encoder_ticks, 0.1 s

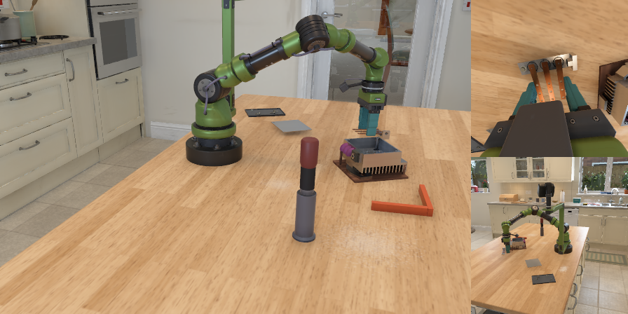R joints 4 59 60 82 -77 85 13, 425 251 54, -1 -3 -100, 42 -91 2, 56. Camera 464 -1164 485, -30 88 -36, 95 32 0
2093,2716,2732,2985,1171,3010,2199,56

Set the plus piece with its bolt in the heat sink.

2124,2673,2733,2986,1183,3087,2240,48
